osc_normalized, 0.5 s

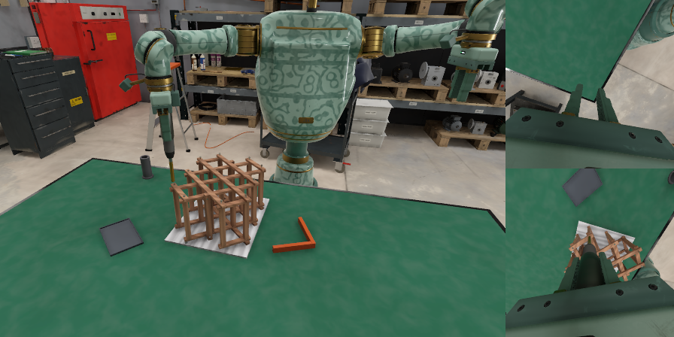R 488 -450 336, 0 3 -100, -97 -23 0, 34. L 465 335 446, 0 0 -100, -100 5 0, 26. Base. Camera 1241 -232 628, -88 2 -47, 2 100 2

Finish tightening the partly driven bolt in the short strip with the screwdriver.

[-0.003, 0.010, -0.049, 0.000, 0.000, 0.000, 0.56, 0.000, 0.000, 0.000, 0.000, 0.000, 0.000, 0.52, 0.000, 0.000, 0.000]
